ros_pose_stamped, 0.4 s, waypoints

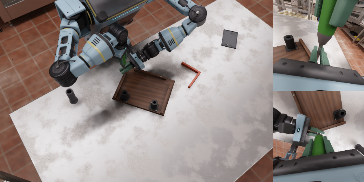R 342 -135 947, 5 5 -100, 49 -87 -2, 33. L 339 -145 847, -7 -95 -30, -100 9 -3, 10. Base. Camera 986 -524 1961, -39 29 -88, 59 81 1
right_pose: {position: {x: 0.3423, y: -0.1345, z: 0.9470}, orientation: {x: -0.967, y: -0.252, z: -0.033, w: 0.020}}
right_gripper: {position: 0.0330}
left_pose: {position: {x: 0.3389, y: -0.1454, z: 0.8471}, orientation: {x: 0.537, y: -0.600, z: 0.410, w: 0.427}}
left_gripper: {position: 0.0096}
base: {forward: 0.0000, left: 0.0000, turn_left: 0.000}

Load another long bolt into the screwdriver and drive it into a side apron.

right_pose: {position: {x: 0.3426, y: -0.1340, z: 0.9470}, orientation: {x: -0.967, y: -0.251, z: -0.035, w: 0.023}}
right_gripper: {position: 0.0000}
left_pose: {position: {x: 0.3410, y: -0.1458, z: 0.8470}, orientation: {x: 0.563, y: -0.574, z: 0.436, w: 0.406}}
left_gripper: {position: 0.0004}
base: {forward: 0.0001, left: -0.0001, turn_left: 0.000}
